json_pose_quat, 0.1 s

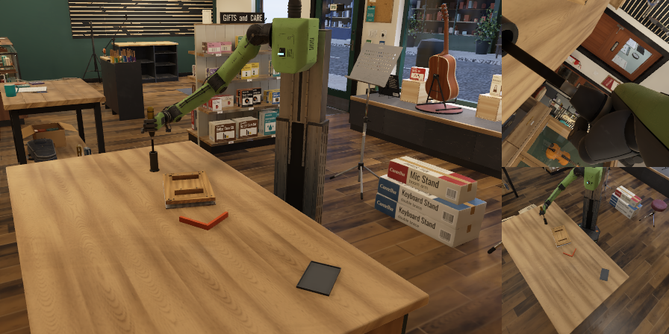R 535 -555 221, 78 -62 -4, 62 78 -3, 0, tips 35 65 102, 20 39 66, 6 38 66, -9 36 59. Base. Camera 2001 870 750, -82 -46 -34, -49 87 1
{"arm": {"position": [0.535, -0.555, 0.221], "rotation": [0.650, 0.227, 0.684, -0.240], "gripper": 0.000, "thumb": [0.035, 0.065, 0.102], "index": [0.020, 0.039, 0.066], "middle": [0.006, 0.038, 0.066], "ring": [-0.009, 0.036, 0.059]}, "base": [0.000, 0.000, 0.000]}

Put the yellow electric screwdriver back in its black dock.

{"arm": {"position": [0.534, -0.554, 0.217], "rotation": [0.649, 0.227, 0.686, -0.238], "index": [0.021, 0.047, 0.058], "middle": [0.005, 0.046, 0.061], "ring": [-0.010, 0.044, 0.054]}}
